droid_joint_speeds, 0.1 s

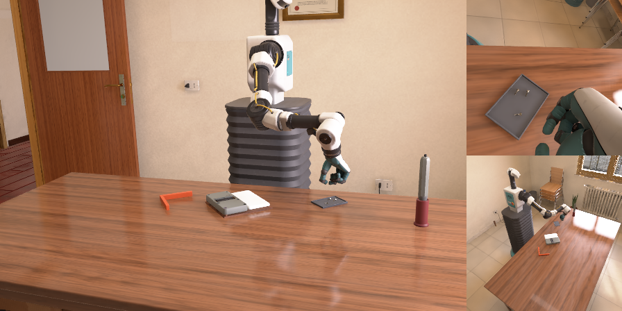R joints 13 50 75 72 -93 -61, 355 -505 94, -31 -11 -94, 53 80 -27, 4, tips 17 33 106, 18 61 108, 6 44 74, -9 40 66, -21 39 60. Torso joints 405. Base. Camera 704 -2191 653, -38 89 -25, 92 38 -4

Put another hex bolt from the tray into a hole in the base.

[0.00, -0.08, -0.08, 0.16, -0.06, -0.70, 0.96, 0.000, 0.000, 0.000, 0.000, 0.000, 0.000, 0.000, 0.000, 0.000, 0.000, 0.000, 0.000, 0.000, 0.000, 0.000, 0.000, 0.000, 0.000, 0.00]
